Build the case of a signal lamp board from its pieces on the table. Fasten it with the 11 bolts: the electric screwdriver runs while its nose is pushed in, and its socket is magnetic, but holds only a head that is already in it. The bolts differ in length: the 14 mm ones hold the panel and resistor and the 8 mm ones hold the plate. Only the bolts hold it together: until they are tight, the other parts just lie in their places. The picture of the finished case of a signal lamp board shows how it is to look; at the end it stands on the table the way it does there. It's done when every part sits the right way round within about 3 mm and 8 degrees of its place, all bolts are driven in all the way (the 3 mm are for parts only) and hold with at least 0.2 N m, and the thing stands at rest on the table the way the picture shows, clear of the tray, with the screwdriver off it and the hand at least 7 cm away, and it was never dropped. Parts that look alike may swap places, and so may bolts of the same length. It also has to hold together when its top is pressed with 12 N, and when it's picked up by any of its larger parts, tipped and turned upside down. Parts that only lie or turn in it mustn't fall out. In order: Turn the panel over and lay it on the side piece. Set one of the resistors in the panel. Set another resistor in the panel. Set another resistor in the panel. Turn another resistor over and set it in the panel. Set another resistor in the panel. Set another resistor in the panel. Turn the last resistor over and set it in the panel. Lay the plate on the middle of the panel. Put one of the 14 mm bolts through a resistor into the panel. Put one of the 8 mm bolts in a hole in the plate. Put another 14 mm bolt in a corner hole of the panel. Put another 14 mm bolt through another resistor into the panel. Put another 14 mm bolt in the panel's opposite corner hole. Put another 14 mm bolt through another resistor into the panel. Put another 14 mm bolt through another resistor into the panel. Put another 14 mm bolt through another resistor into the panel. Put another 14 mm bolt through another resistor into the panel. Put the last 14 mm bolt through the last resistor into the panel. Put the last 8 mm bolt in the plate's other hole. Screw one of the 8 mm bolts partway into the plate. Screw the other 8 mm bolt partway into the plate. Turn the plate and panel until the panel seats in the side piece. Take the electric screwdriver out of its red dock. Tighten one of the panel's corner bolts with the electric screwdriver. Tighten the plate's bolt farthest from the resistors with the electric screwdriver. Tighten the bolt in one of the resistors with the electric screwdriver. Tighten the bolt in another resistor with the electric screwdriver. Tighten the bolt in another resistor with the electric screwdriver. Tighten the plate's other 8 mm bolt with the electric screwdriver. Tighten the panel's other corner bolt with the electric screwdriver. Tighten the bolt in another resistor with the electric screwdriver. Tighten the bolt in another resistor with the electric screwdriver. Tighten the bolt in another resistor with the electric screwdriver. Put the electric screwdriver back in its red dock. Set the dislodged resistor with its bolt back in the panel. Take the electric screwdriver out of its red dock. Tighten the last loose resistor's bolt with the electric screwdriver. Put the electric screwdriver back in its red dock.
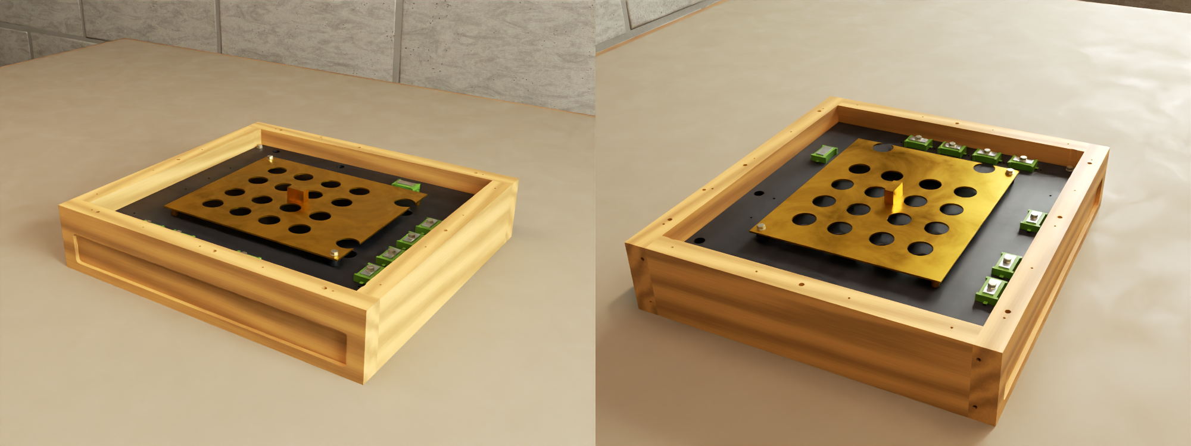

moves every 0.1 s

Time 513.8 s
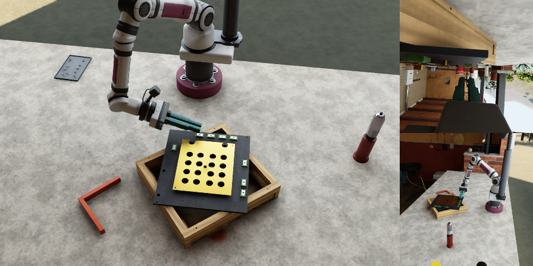C548 R495718449594530485516498599006

hold
R500501500
hold
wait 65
R500501500
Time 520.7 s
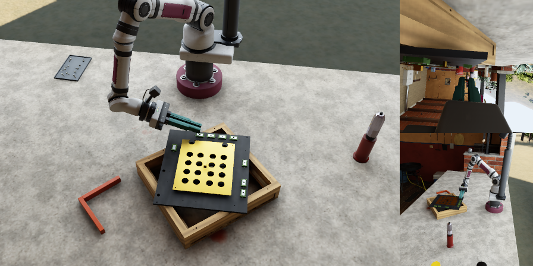C548 R495719449594530485516498599006

R500502500
R500503500
R501504500
R501503500
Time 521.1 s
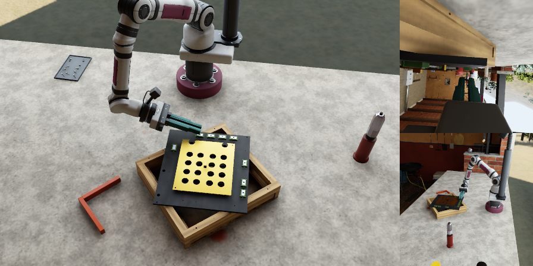C548 R495720449594530485516498599006

R500502500
hold
R500501500
hold
R500501499
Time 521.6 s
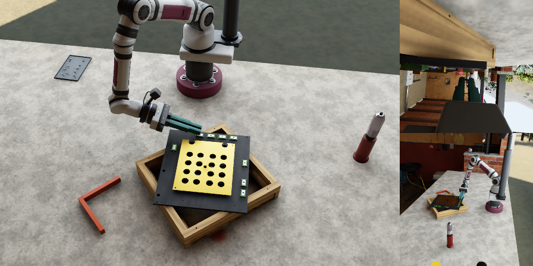C548 R495721449594530485516498599006

hold
hold
hold
R500501500
hold
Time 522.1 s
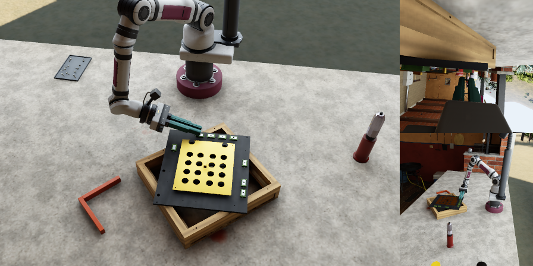C548 R495721449594530485516498599006

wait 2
R500501500
R500503501
R500504501
R500503500
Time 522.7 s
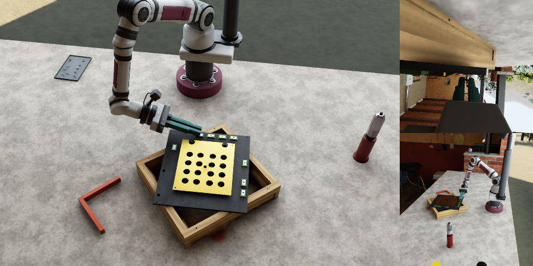C548 R495722449594530485516498599006

R500502500
R500502500
hold
R500501499
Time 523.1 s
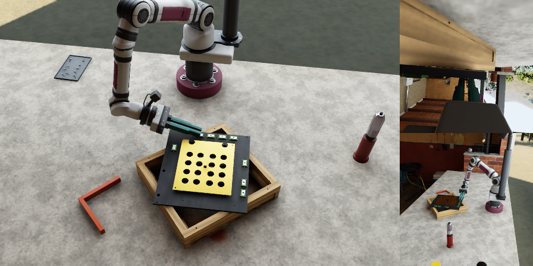C548 R495723449594530485516498599006

hold
R500500500
hold
hold
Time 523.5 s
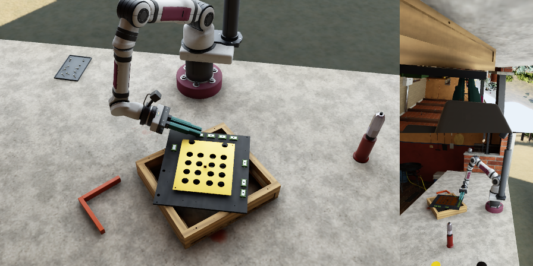C548 R495723449594530485516498599006

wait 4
R500501500500500500514
R500501500500500500507
hold
hold
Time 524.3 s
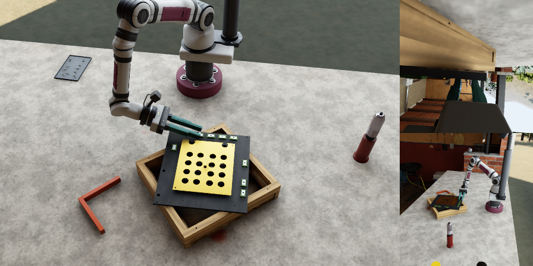C548 R495723449594530485516498599017

hold
hold
R500499500
R500496500
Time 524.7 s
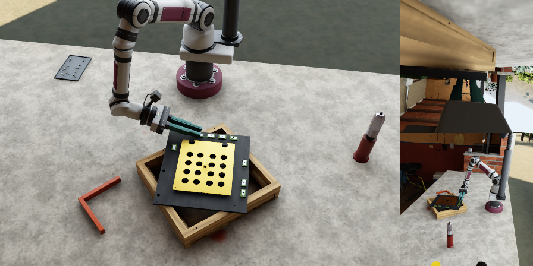C548 R495723449594530485516498599013

R500492500
R500490500
R501491500
R501495500
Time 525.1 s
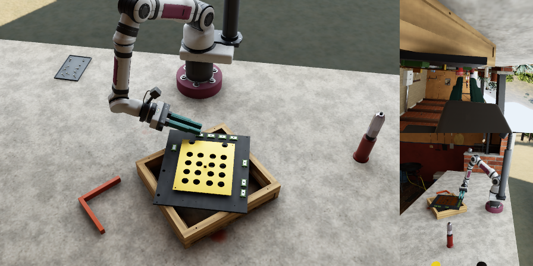C548 R495720449594530485516498599013

hold
hold
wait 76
R500499500
R499492500
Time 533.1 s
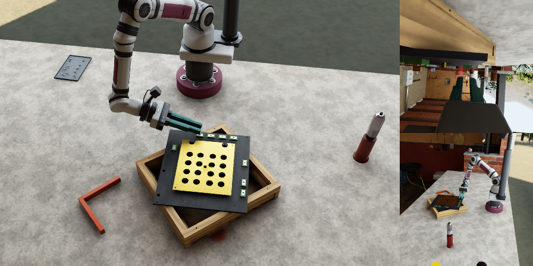C548 R495719449594530485516498599013

R498484499498499501500
R487487497491498505500
R473495495484496510500
R462502494479495514500
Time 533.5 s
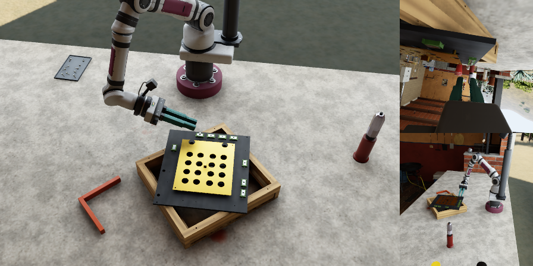C548 R491714448593533484514508599013

R456507494476494516500
R454507497477493517500
R454506500478492518500
R454506503479492518500
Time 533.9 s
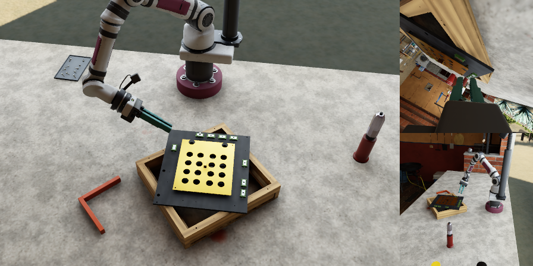C548 R470717447584550478497545589013

R453507506480492518500
R451507510482491518500
R451507513484491519500
R451507516485491519500
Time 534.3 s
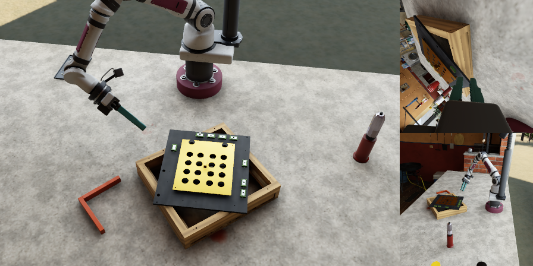C548 R450719450572563472472564572013

R451508518486490518500
R452508522488490518500
R453507524489489518504
R453507528490489519500
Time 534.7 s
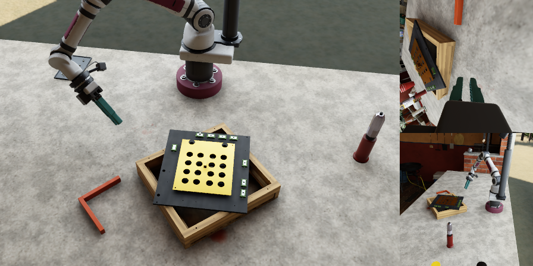C548 R430722459559574468446566553013

R454506530491489518500
R455505533493489518497
R456505536495488518500
R459505539496488517500
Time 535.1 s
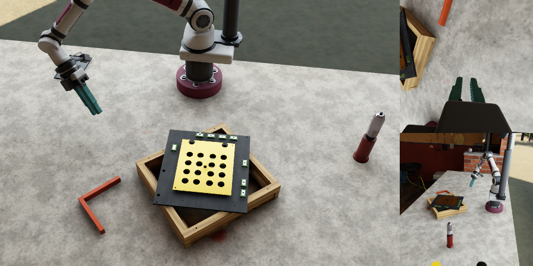C548 R413724471546582467426556537015

R461506541496488516500
R463507544497487515500
R466507546499487515500
R469507549500488515500
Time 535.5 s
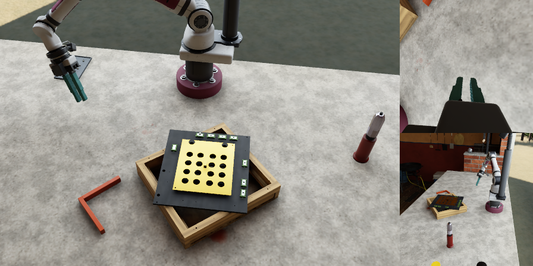C548 R394727491531590469409537516014

R471506552501487514500
R473506553502487513500
R476506555503487513500
R480506558504487512500
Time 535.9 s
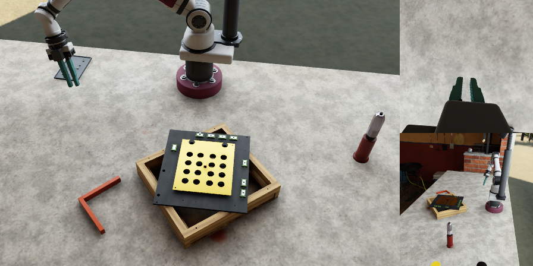C548 R383729513518595474402519498014

R483506559504487511500
R486505560505486510500
R489504561506486509500
R493505560506487507500
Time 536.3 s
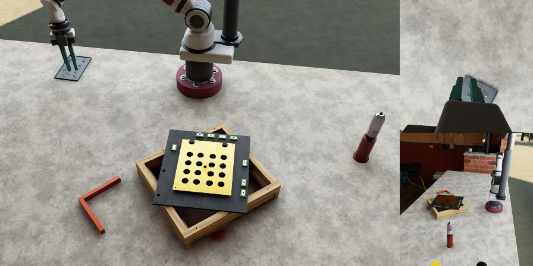C548 R376731538509598482402505480014

R496507559506488506500
R498512543505491505500
R499517523504495503500
R500518509
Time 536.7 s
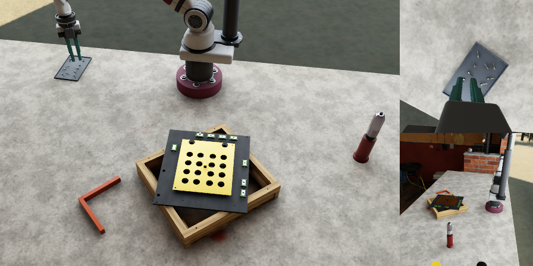C548 R375736556504599488406500467014

R500515503
R500509501
hold
hold
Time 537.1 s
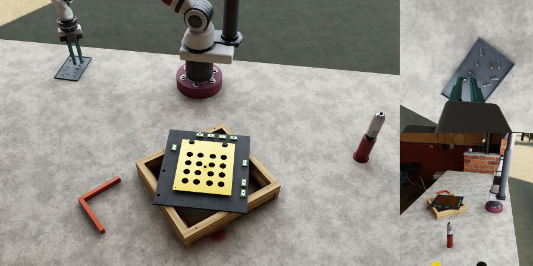C548 R375740557503599489406500467014

hold
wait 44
R500500500500503500500
R499500500501507500500
R499500500501513499500
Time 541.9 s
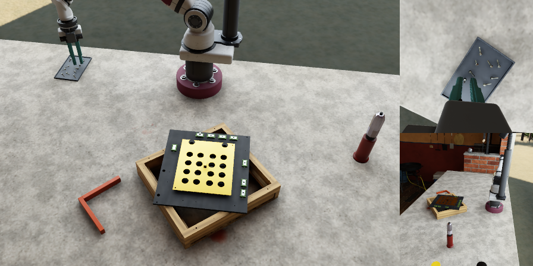C548 R375740557503599490404500472014

R500500500502519498500
R501500500503524498500
R501500500503527498500
R500500500503529498500
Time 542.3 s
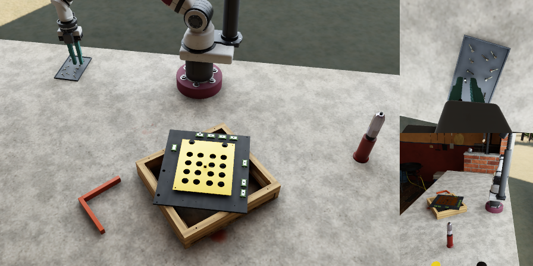C548 R375740557503600492400503505014

R500500500502530499500
R500499500502529499500
R500499500503529499500
R500500500503529499500
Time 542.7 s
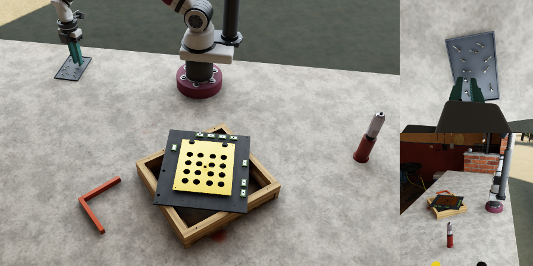C548 R375740557502600495409504542014

R501500499502529499500
R501500499502530499500
R501500500503530500500
R501500500503529500500
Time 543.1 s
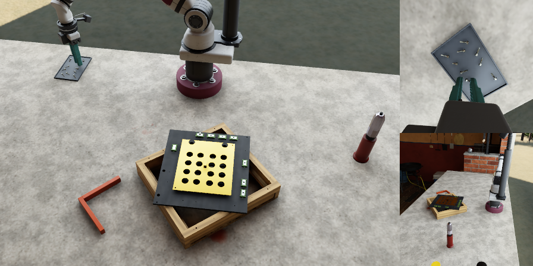C548 R375740557502600498440503580014

R500500500502529500500
R500500500502529501500
R501500500502529501500
R501500500502529501500
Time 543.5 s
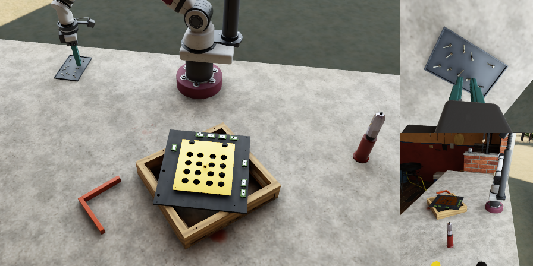C548 R376740557501600501474500597014

R500500500501529501500
R500500499501529501500
R501500499502529501500
R501500500502530502500
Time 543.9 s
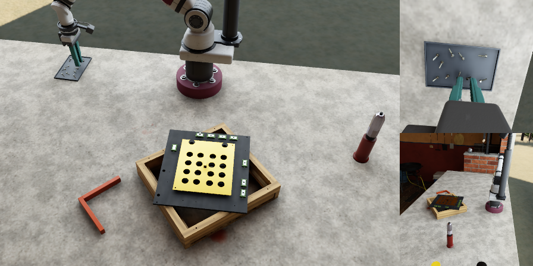C548 R376740556501600503523497597014

R501500500502530502500
R500500500501529502500
R500500500501529503500
R501500500501529503500
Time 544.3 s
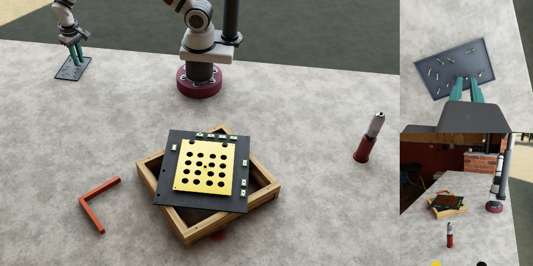C548 R376740556499600506562496578014

R501500500501529503500
R500500499501529503500
R500500499501528503500
R500500500501524503500
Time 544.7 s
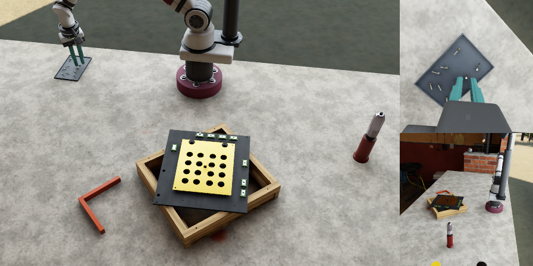C548 R376740556498600508589498545014

R500500500501519502500
R501500500500513501500
R501500500500508501500
hold
